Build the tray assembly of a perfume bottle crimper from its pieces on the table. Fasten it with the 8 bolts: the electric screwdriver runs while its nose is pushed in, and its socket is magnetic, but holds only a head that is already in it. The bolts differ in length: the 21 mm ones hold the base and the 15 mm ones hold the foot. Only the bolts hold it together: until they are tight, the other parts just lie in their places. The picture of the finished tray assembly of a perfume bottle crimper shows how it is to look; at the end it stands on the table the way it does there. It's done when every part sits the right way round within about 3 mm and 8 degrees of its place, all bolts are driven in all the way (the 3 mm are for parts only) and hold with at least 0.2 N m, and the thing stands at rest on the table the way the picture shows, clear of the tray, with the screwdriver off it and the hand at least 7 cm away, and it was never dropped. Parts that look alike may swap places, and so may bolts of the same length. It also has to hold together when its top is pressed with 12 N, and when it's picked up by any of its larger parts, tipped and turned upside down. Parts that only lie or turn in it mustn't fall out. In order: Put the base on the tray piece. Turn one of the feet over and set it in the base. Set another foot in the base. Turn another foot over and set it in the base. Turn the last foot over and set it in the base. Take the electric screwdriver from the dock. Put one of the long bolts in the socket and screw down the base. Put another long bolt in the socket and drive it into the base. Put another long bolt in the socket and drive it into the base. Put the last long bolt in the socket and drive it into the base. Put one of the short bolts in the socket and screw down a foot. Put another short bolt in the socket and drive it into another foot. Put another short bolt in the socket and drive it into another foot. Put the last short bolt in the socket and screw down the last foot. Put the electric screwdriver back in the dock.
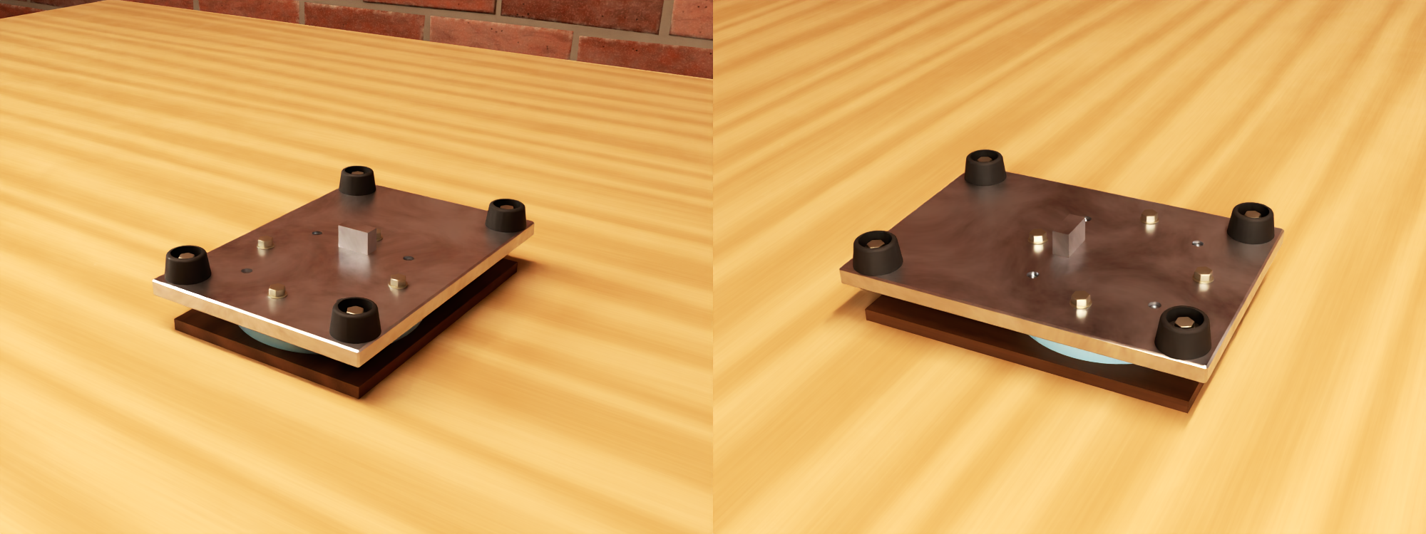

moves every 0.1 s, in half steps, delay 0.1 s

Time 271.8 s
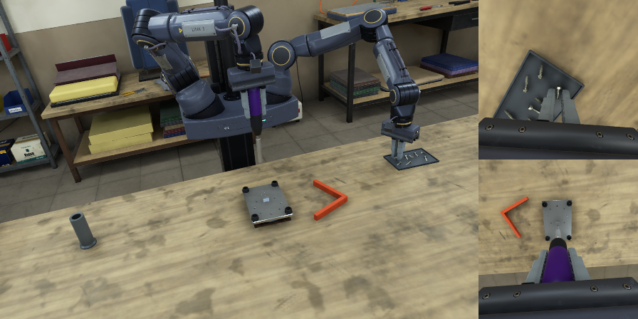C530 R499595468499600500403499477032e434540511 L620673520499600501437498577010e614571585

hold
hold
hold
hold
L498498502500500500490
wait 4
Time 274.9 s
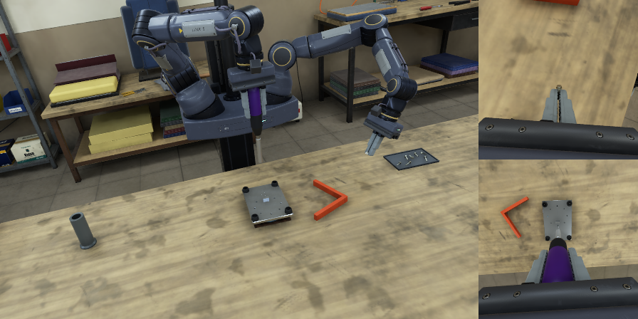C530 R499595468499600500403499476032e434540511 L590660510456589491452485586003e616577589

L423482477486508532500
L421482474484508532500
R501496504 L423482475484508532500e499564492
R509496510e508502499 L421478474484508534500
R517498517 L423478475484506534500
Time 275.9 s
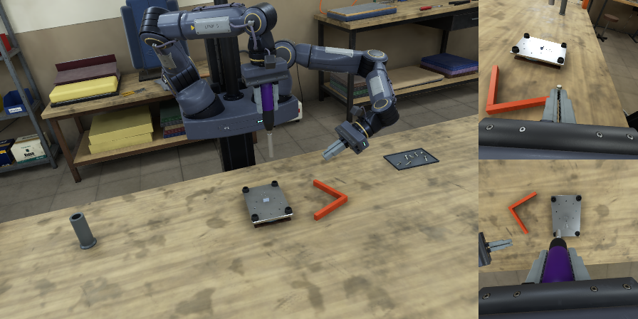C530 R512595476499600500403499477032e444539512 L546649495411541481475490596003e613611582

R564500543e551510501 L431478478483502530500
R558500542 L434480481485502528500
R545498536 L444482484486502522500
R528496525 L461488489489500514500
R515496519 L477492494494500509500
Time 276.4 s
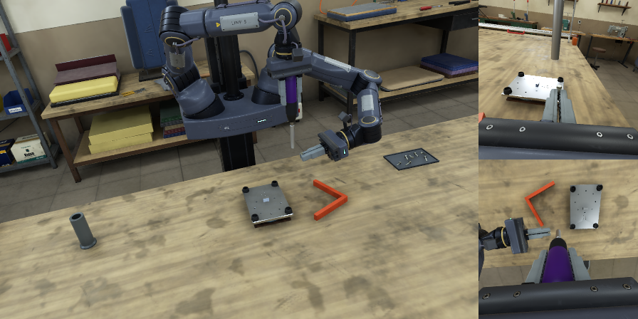C530 R526596486499600500403499477032e453540513 L531645490404516479478498598003e607624578

L490496498
hold
R498496502
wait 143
R498500502
R495504503
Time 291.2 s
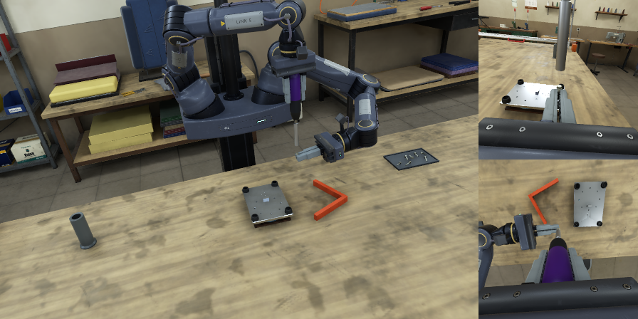C530 R528596488499600500403499477032e455540513 L528644489403512479479499598003e606627577

R495512503
R495518503
R497522504
R497522504
R496518501
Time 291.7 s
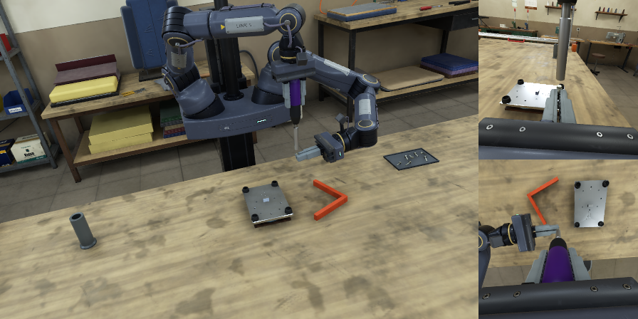C530 R528600488499600500403499477032e454541512 L528644489403512479479499598003e606627577

R496514499
R498512502
R498514502
R498512502
hold
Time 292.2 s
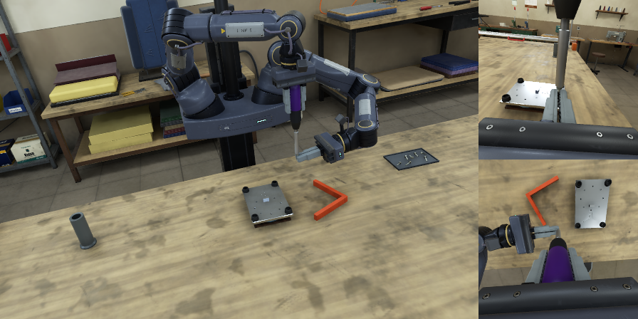C530 R528604488499600500403499477032e454542512 L528645489403513479478499598002e606627577

hold
R495500503
R495498503
R496496501
R496496501
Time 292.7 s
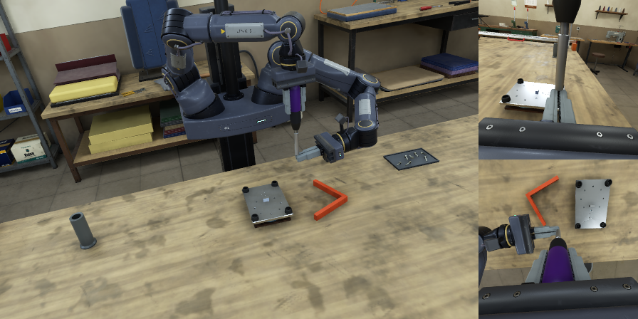C530 R528604489500600499403500477032e454542512 L528644489403513479479499598002e606627577

R496496499
hold
hold
hold
hold
hold
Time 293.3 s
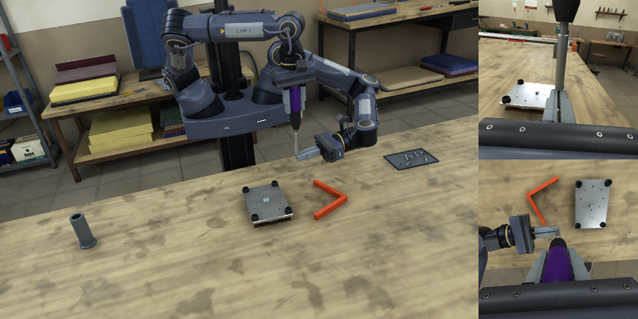C530 R528604488500600500403500477032e454542511 L528644489403512479479499598002e606627577

hold
hold
hold
hold
R498496502
hold
hold
L498498502
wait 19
L498498502500500500516
hold
hold
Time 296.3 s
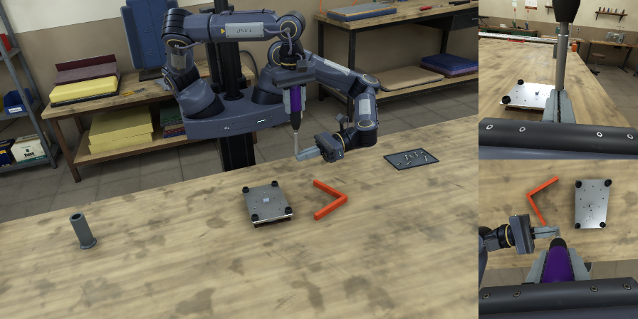C530 R528604488500600500403500477032e454542512 L528644489403512479478499598002e606627577

hold
hold
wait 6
R495496503
R489494502e493506495
R484492497
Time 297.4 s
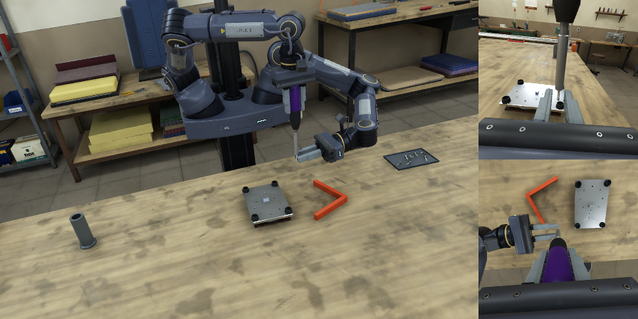C530 R528604488499600500403499477032e454542512 L528644489403512479479499598018e606627577

R471494489 L496500497500500498500
R457496478 L491502492501500494500
R443504466 L481508482502500488500
R433514454 L468514472503500480500
R430518445 L458520460507500473500
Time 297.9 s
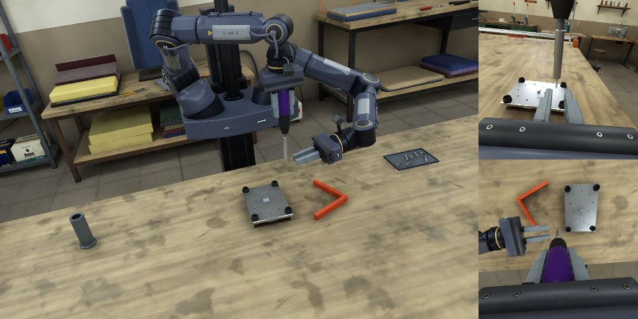C530 R516605481500600500403499477032e444542510 L524646485404520479479500598018e606623572

R427520441 L451524453508500467500
R426520437e456520484 L446528446508500463500e474440412
R428520435 L445528442508498463500
R434526438 L446530438509498461491
R444532450 L447530440508500463500
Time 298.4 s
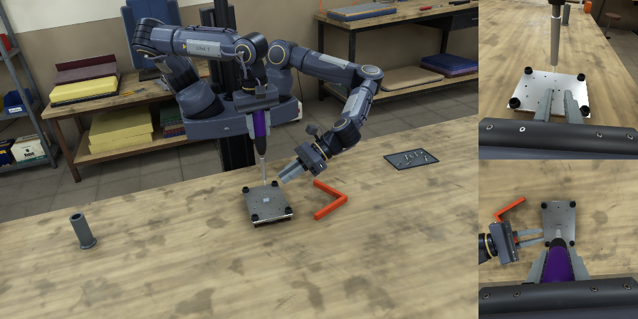C530 R499611465500600500403500477032e434545507 L512653472414548482478499598018e600611554

R461536467 L452530449506500466500
R474536483 L456532460505500472500
R487530494 L468530474503498482500
R494520499 L474530483502498490500
R500508500 L485524491501500496500
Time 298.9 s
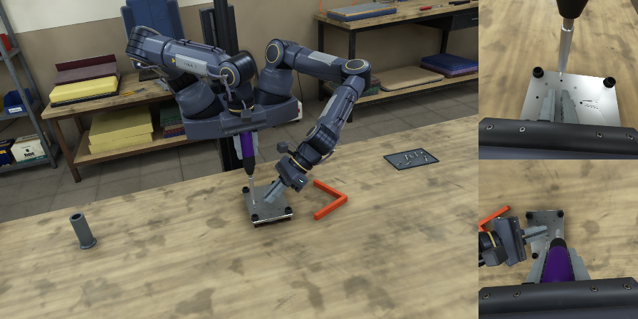C530 R491620458500600500403500477032e430549505 L502662461428568485478499598008e585599535

R502502502 L492518499500500498500
L496512501
hold
L500504502
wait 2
L499504504
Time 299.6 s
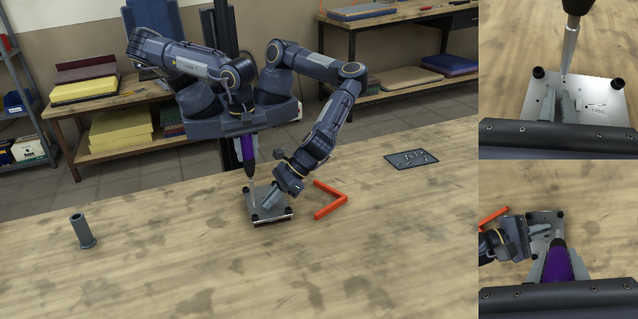C530 R491621458500600500403500477032e430550504 L500665459429569484478499597008e582600532

hold
hold
hold
hold
hold
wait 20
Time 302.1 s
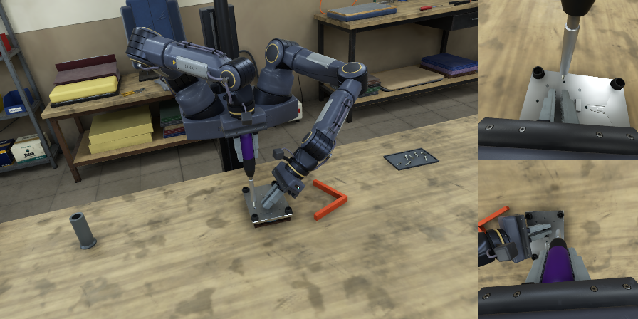C530 R491621458500600500403500477032e430550504 L500665460429569484478499597008e582600532

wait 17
R500496502
hold
hold
hold
hold
hold
hold
hold
hold
hold
hold
hold
hold
hold
hold
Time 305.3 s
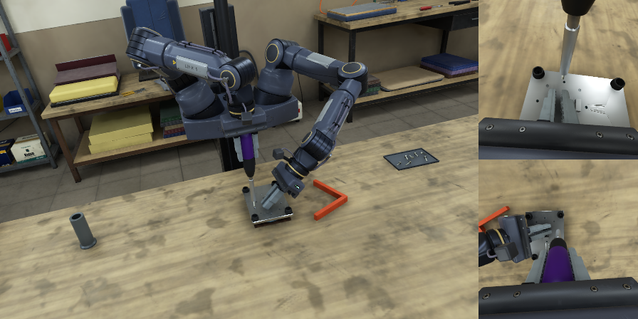C530 R491621458500600500403500477032e430550504 L500665460429569484478499597008e582600532

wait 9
R499498504
R499500506
R497502506
R499504504
R499504504
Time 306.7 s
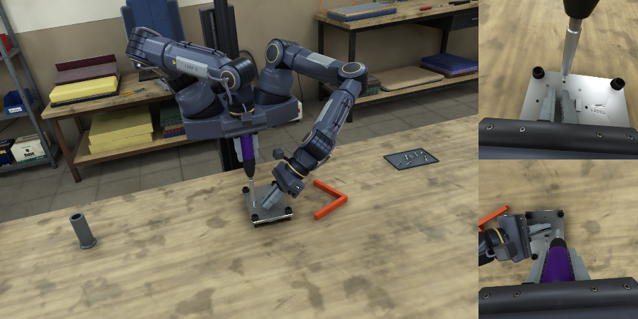C530 R491622459500600500403499477032e429550504 L500665460429569484478499597008e582600532

R499506504
R498506502
R500506502
R500506502
R500510502e499514492
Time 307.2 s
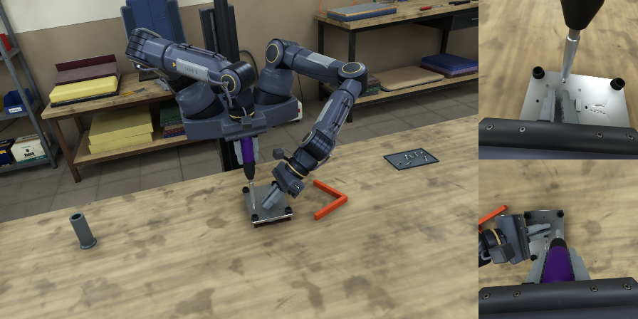C530 R491624459500600500403499477032e429550504 L500665460429569484478499597008e582600532

R500514502
R500516502
R499516504
R497520504
R497522504
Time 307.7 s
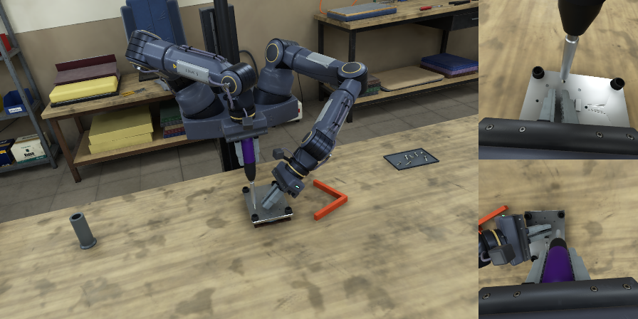C530 R492625459500600499403500476032e429551503 L500665460429569484478499597008e581600532

R495526503
R495528505
R493532505
R500498500500500500500 L500500500500500500500
hold
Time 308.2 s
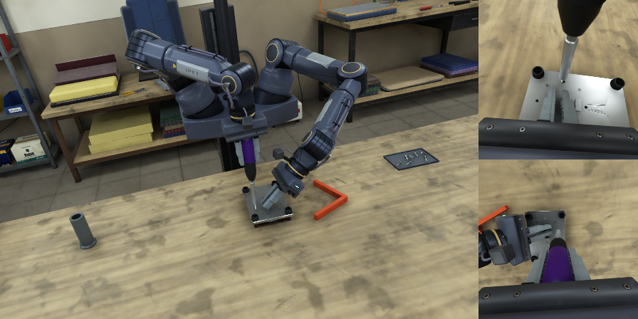C530 R492625459500600498403500476032e429551504 L500665460429569484478499597008e581601532

hold
hold
hold
hold
hold
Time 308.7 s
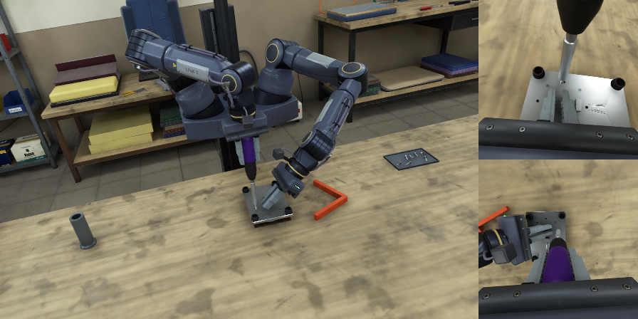C530 R492624459501600498403500476032e429551504 L500665459429569484478499597008e582600532

hold
R497500504
R497498504
R495498503
R495496503
R495494503
R497492504
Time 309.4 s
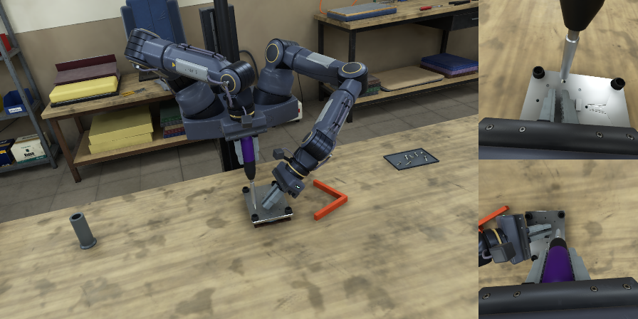C530 R491624459500600499403500476032e428550504 L500665459429569484478499597008e582600533

hold
hold
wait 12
R497498504
R497500506
R497502504
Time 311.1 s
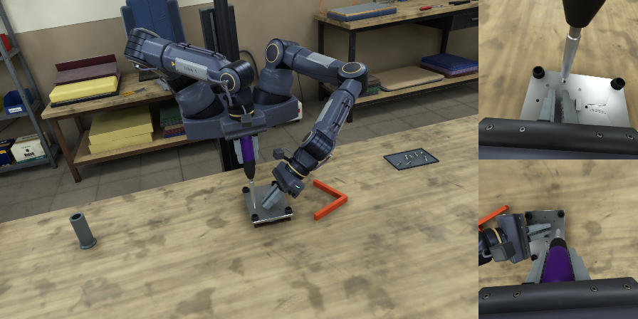C530 R491624459500600499403500476032e428550504 L500665459429569484478499597008e582600533

R500504502
R500506502
R500506502
R500506502
R498506500
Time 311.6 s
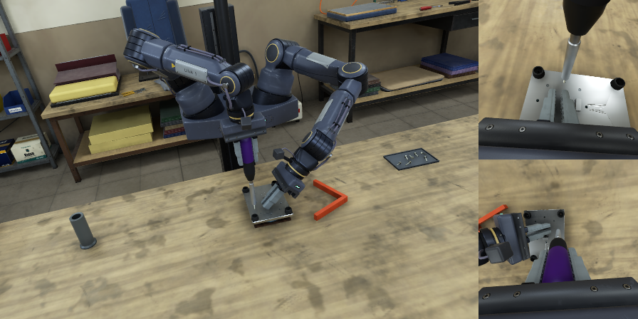C530 R491626460501600499403500476032e428551504 L500665459429569484478499597008e582600533

R498506502
R498504502
R500504502
R500502502
R499504504
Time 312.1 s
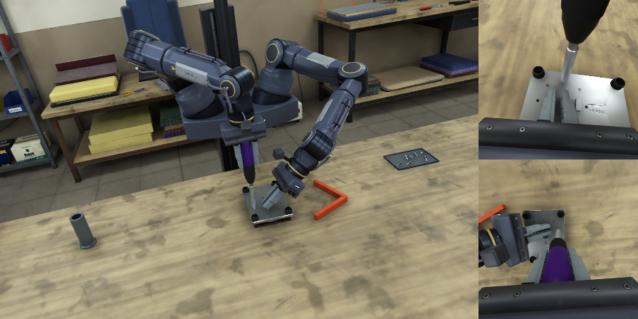C530 R491628460501600499403501476032e428551504 L500665460429569484478499597008e582600533

R499506504
R497508504
R497510504
R499510504
hold
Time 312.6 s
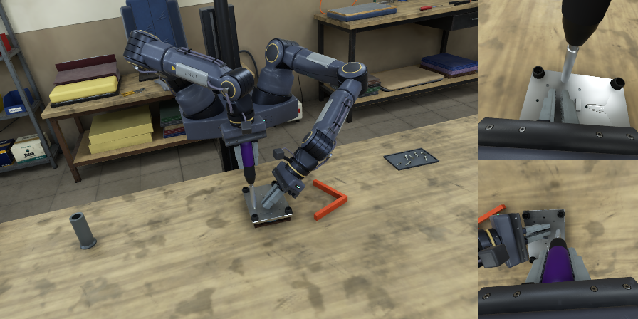C530 R491628460501600498403500476032e428551504 L500665460429569484478499597008e582600533

hold
hold
hold
hold
hold
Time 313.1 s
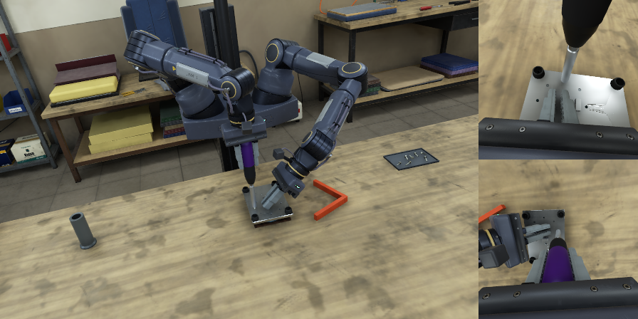C530 R491629460500600498403500476032e428552503 L500665460429569484478499597008e582600532

R499508504
hold
R497510504
hold
hold
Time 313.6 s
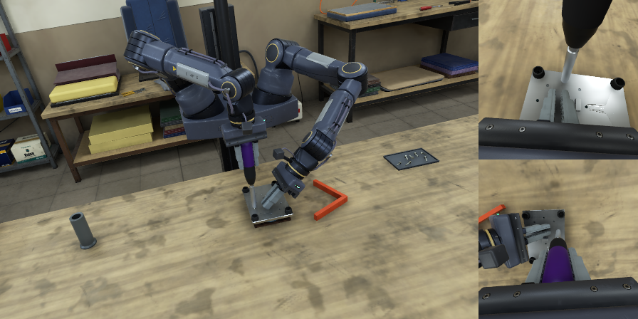C530 R491629460500600498403500476032e428552503 L500665460429569484478499597008e582600532

R499508504
R499510504
hold
hold
R497510504
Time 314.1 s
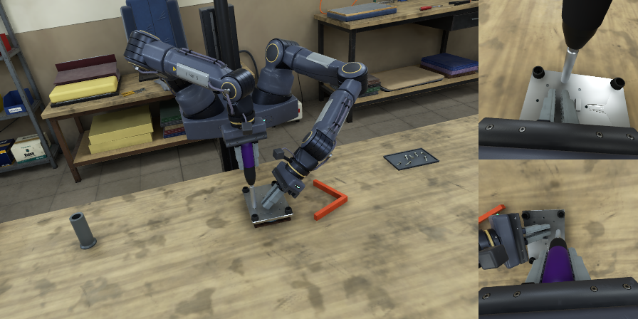C530 R491629460500600498403500476032e428552503 L500665460429569484478499597008e582600532

hold
hold
R499510504
hold
R499510504
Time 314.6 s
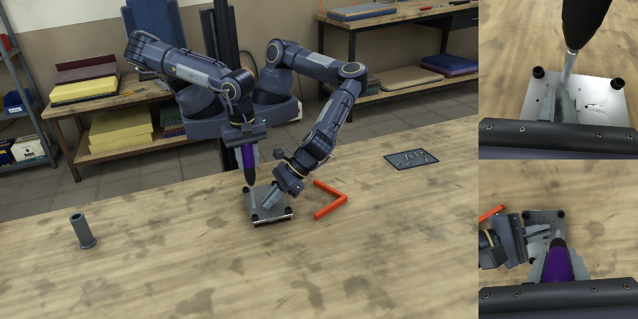C530 R491629460501600498403500476032e428552503 L500665460429569484478499597008e582600532

R497510504
hold
R497510504
hold
R499510504
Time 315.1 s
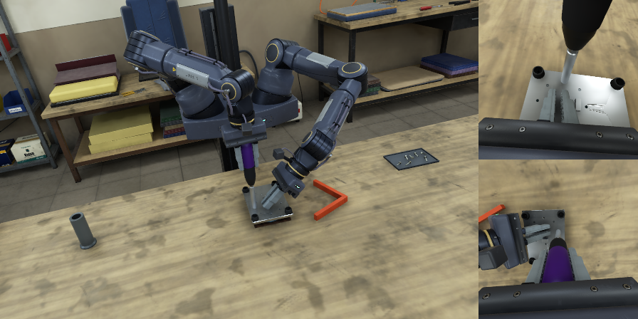C530 R491630460501600498403500476032e428552503 L500665460429569484478499597008e582600532

hold
R499510504
hold
R497510504
R497512504
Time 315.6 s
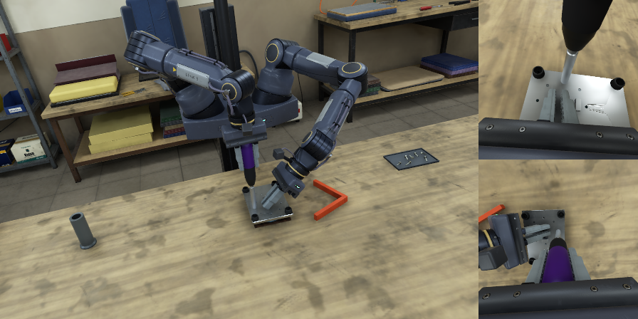C530 R491630460500600498403500476032e428552503 L500665460429569484478499597008e582600532

hold
R499510504
hold
hold
R497510504
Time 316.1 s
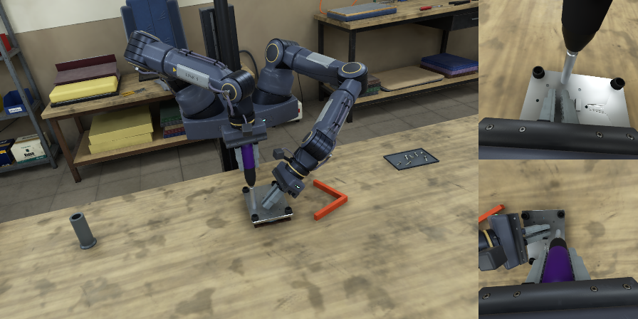C530 R491630460500600498403500476032e428552503 L500665460429569484478499597008e582600532

hold
R497510504
hold
R499510504
R499512504
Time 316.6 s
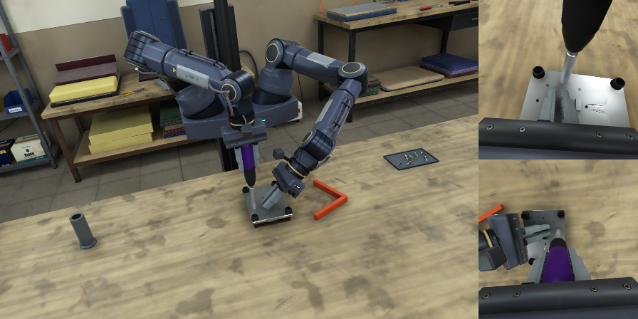C530 R491630460501600498403500476032e428552503 L500665460429569484478499597008e582600532

hold
hold
R497510504
hold
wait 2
Re603402560
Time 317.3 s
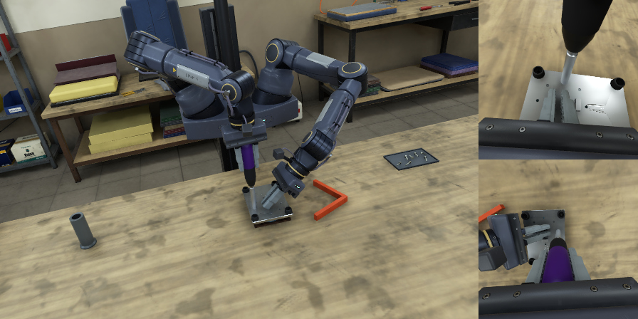C530 R491630460501600498403500476032e428552503 L500665460429569484478499597008e582600532

hold
hold
hold
hold
hold
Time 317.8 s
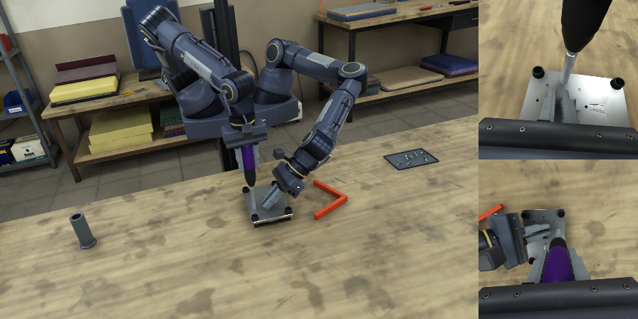C530 R491630460500600499403500476032e441539511 L500665460429569484478499597008e581600532

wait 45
R498508502
R498506502
R498502502
R498496500
R498488500
R498480498
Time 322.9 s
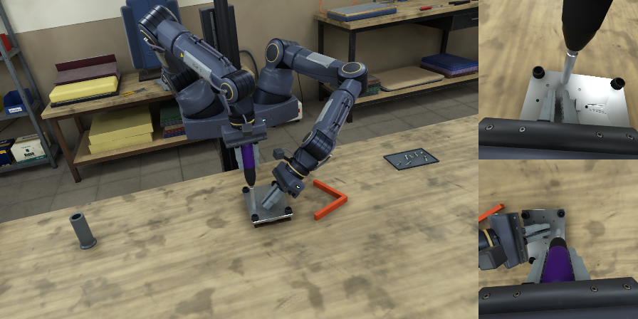C530 R491629460500600499403500476032e441539512 L500665459429569484478499597008e582600533

R502462500
R505442505
R512430514498500502500
R517418517 L502494502
R525412522 L506482503
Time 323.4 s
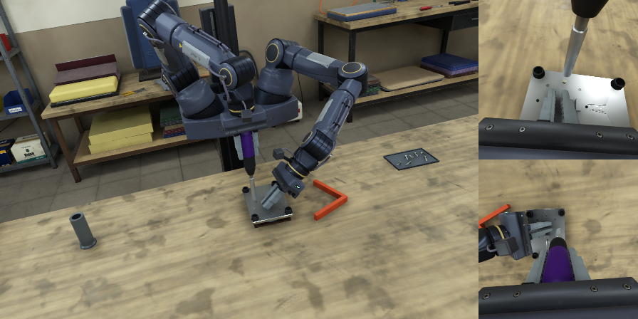C530 R492619461500600498403499476032e440535515 L500665459429569484478499597008e582600533

R528412527 L513468504
R526420527 L523458510502498498500
R521434522 L536454516505496497500
R513454517 L555462524509494495500
R507472509 L572476529514490492500
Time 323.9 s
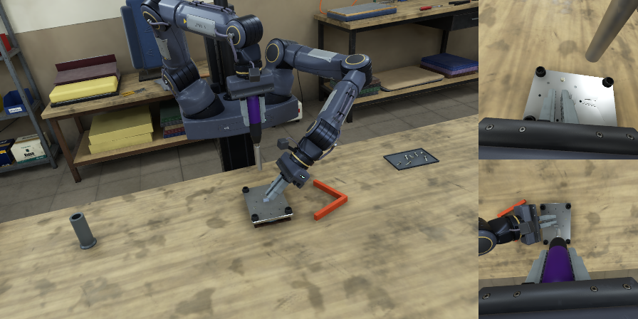C530 R499598467500600498403499476032e443528521 L505657461430570484476498597008e586593535

R501486504 L584494533516486491500
R500494502 L592506534518482489500e536472537
L592510534518482487500
L593508536518482487500
L596504535517482487500
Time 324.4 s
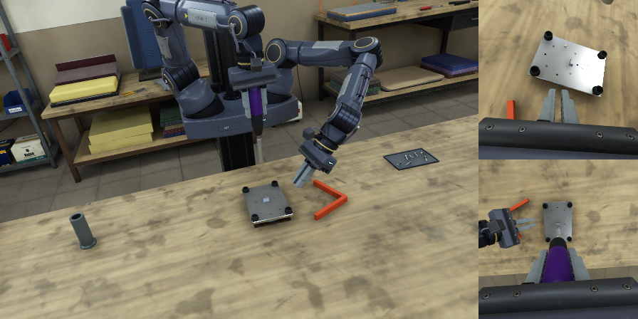C530 R500595468500600498403499476032e443527522 L530656470440579487461486591008e597581547

L596500535517482487500e522472536
L596500533517480487500
L594502532517480487500
L592500534515480486500
L594502534515480486500
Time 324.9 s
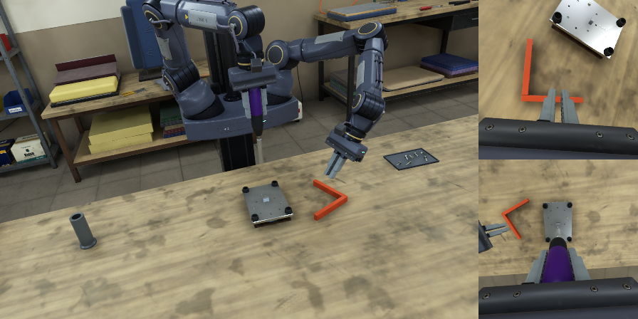C530 R500595467500600498403499476032e443528522 L554656478451586489445479581008e602575555

L598502533515480486500e514482527
L600504533513478486500
L596506535513478486500
L597504537513478484500
L599502537511478484500
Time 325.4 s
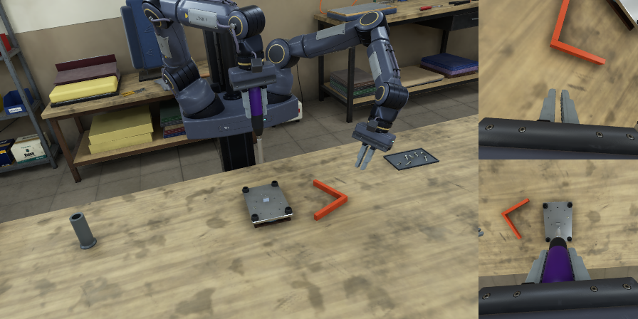C530 R500595468500600498403499476032e443527522 L580657487464593492427478565008e605568563

L597502537511478484500e506492521
L595504541511478486500
L593504540509476485500
L599502539509476483500
L597500537509478483500
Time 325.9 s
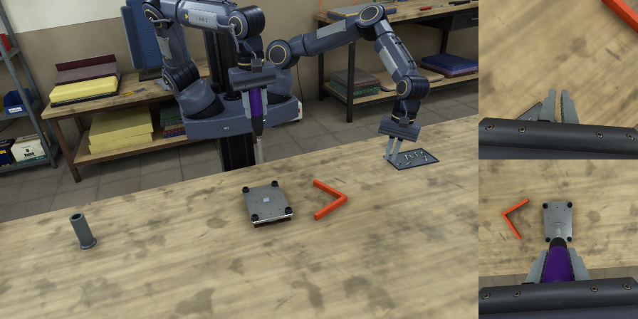C530 R500595468500600498403499476032e443528522 L606658497479598495413483546008e607565569

L599498535507478483500
L596500535505478485500e506508511
L588504533505478485500
L576510529504480487500
L555518520504486489500
